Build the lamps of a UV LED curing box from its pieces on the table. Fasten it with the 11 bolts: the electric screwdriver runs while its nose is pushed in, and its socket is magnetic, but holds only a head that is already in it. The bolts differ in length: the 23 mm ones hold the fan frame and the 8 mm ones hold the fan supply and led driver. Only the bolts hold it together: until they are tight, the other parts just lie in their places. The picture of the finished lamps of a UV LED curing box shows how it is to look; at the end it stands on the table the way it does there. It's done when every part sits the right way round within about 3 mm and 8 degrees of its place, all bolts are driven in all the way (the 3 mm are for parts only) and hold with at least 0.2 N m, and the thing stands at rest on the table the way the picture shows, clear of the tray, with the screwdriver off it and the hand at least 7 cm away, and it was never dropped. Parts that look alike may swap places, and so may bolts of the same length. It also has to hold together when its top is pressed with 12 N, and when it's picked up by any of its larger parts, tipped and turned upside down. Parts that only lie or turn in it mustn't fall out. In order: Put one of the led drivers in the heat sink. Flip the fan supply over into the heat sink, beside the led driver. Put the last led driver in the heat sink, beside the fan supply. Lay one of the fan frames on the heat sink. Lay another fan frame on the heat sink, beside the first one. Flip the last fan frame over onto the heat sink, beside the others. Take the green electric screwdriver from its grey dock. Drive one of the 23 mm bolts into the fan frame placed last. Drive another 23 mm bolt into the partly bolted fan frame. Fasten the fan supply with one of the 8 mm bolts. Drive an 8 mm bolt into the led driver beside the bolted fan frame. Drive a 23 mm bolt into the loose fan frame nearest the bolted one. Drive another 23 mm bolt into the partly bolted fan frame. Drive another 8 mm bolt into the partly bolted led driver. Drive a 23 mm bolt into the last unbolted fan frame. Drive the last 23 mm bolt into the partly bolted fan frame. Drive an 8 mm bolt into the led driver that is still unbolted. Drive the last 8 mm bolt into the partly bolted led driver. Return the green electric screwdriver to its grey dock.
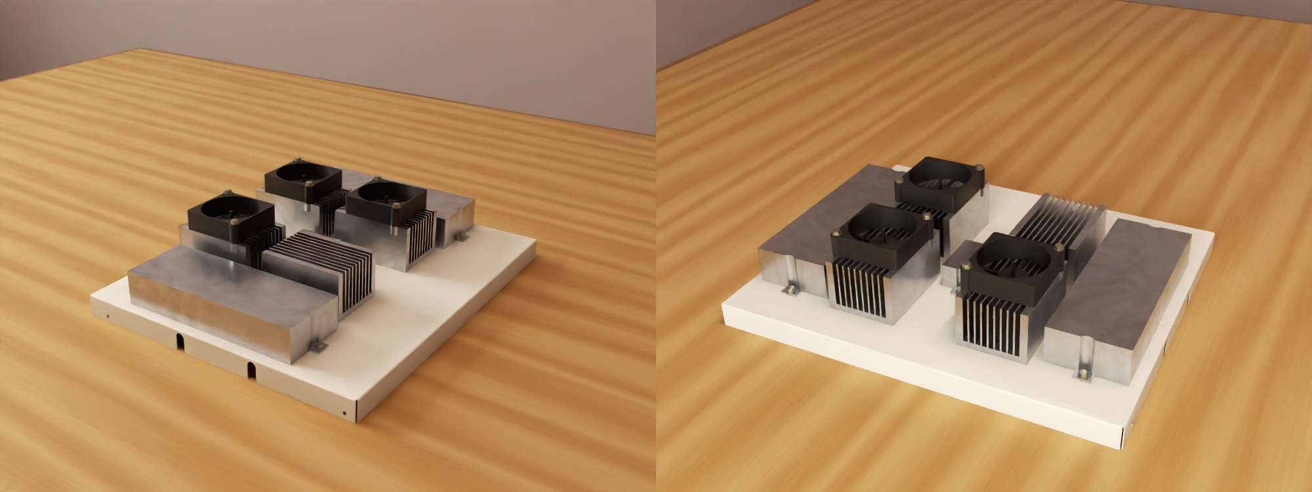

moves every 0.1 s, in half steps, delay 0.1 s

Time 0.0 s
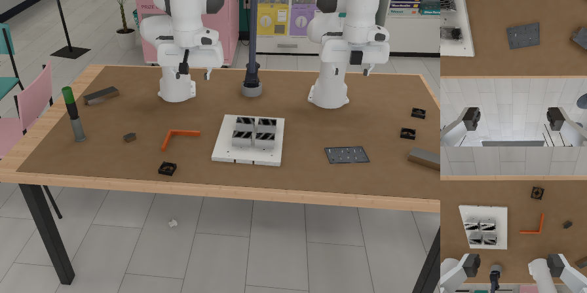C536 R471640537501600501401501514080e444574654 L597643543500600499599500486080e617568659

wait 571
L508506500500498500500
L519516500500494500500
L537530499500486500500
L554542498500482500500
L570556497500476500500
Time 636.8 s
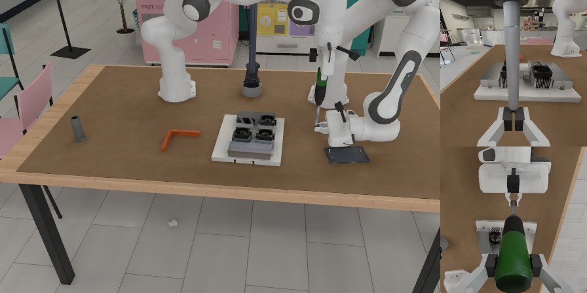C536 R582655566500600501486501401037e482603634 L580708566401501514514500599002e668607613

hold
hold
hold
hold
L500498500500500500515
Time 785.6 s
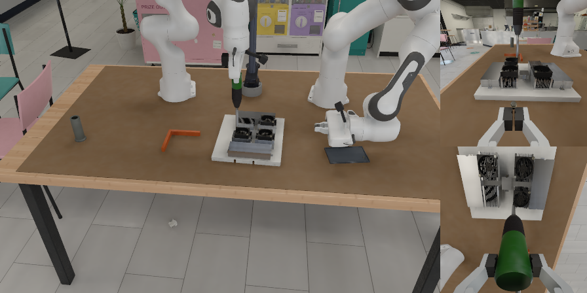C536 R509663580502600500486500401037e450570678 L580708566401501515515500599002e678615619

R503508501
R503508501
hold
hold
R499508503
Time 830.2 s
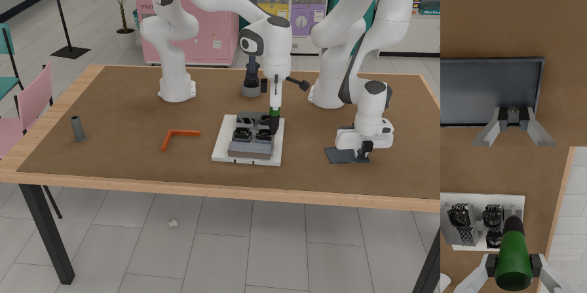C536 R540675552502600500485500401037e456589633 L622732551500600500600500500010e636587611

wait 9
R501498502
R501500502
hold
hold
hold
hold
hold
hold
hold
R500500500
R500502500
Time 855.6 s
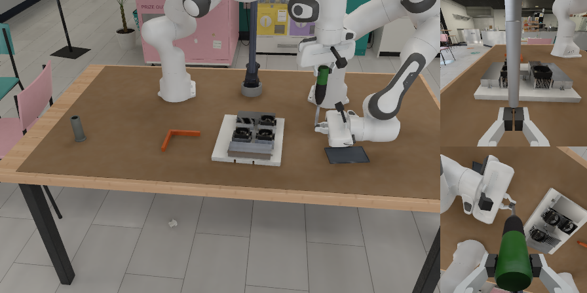C536 R581653565500600498405500469037e483602636 L580708566401501514514500599002e682619621

hold
hold
R500502500
hold
hold
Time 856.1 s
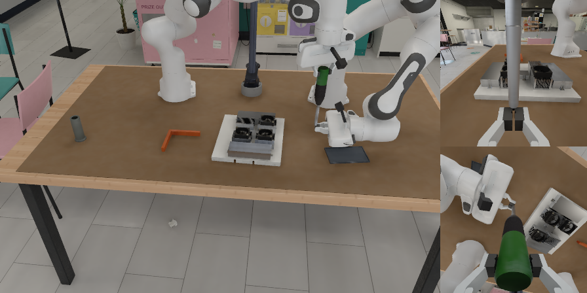C536 R581654565500600498405499469037e483602636 L580708566401501514514500599002e682619621

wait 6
R502502499
R502504499501498497500
R502504499501494497500
R500504500499486498500
R502504499499476498500
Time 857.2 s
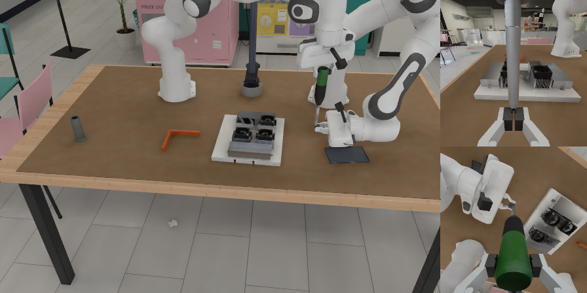C536 R581654565500600499406500467037e483602636 L580708566401501514514500599002e682619621

R502504499499470498500
R502504499501466497500
R500502500499462498500
R502502499501462497500
R502502499499462498500
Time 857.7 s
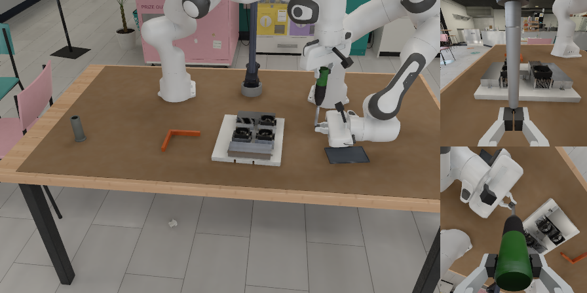C536 R581654565501600499418500442037e482602635 L580708566401501514514500599002e682619621

R502504499499462498500
R500502500499462498500
R500502500501462497500
R500502500501462497500
R502504499499464498500
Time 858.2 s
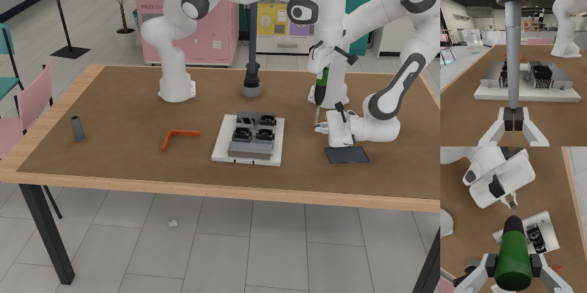C536 R582654565501600499443500418037e481602634 L580708566401501514514500599002e682619621

R502502499499464498500
R502502499499462498500
R499504498501464497500
R500502500499470498500
R500500500499478498500
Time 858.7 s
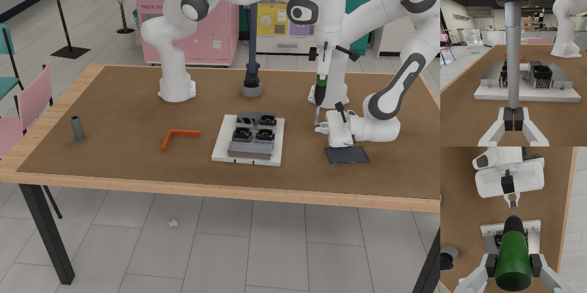C536 R582654566502600500474501403037e481603633 L580708566401501514514500599002e682619621

R502502499500486500500
hold
R502504499499498498500
R500502500
hold
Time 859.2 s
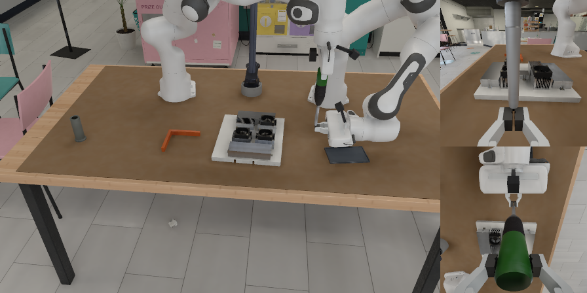C536 R582654566502600500486501401037e481603633 L580708566401501514514500599002e682619621

hold
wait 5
L500500500500500500512
hold
hold
hold
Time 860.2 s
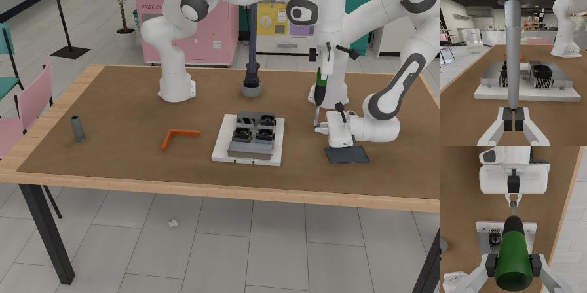C536 R582654566502600500486501401037e480603633 L580708566401501514514500599010e682619621

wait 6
R500500500
R500496500 L504498499
R496494499 L512496498
R483490499 L526496496
R465484494500500500500 L540492494
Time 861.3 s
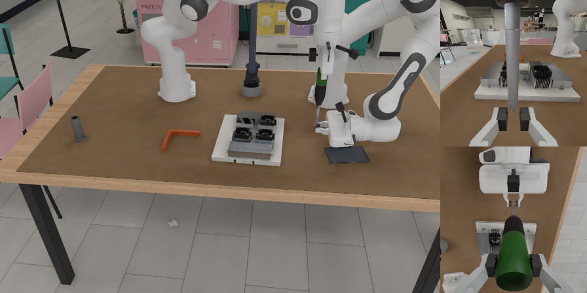C536 R581654566502600500486501401037e480602633 L581708566401501514514500599014e682619622

R442484495 L551484490
R423494495 L559470488500500500540e504476532
R406500494 L562456489500500500540
R397502492 L562448491498500501540
R391502492 L558450492498500501540
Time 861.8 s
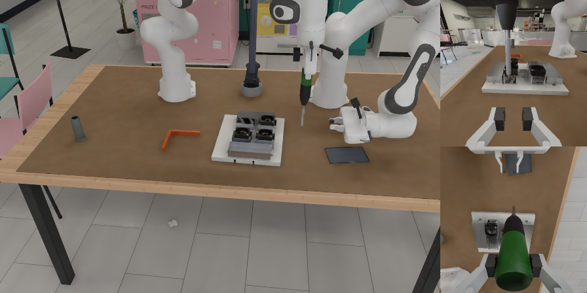C536 R565653564503600500486501401037e468591636 L595702564401501514514500599027e682612629

R391504494 L550458493501500502529
R394504495 L534468496
R396504497 L520480498
R396502497
R396502497 L502498499
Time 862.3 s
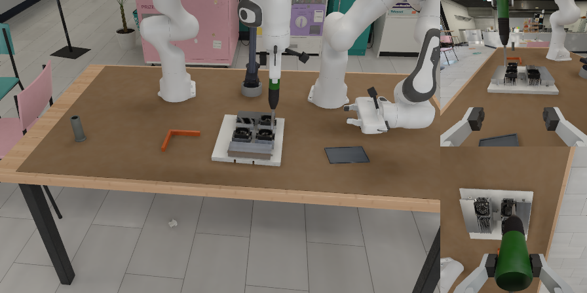C536 R538655563503600500486501401037e454579648 L606692562401501514514500599070e680605636

R396502495
R397502492
R399504492
R406508494
R421522495
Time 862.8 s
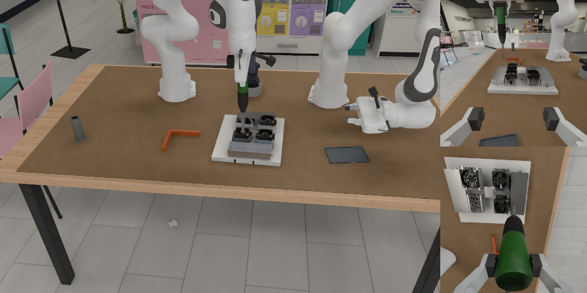C536 R511657561503600500486501401037e448573660 L606692562401501514514500599070e681605636

R439534494
R465550494
R485554498
R496552501
R501538502
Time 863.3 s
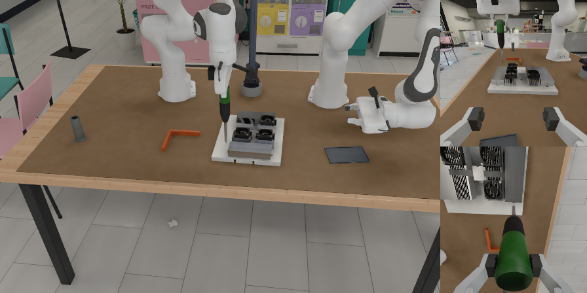C536 R497667560503600500486501401037e447572661 L606692562401501514514500599070e681605636

R501524502
R501510502
R498502501
hold
hold
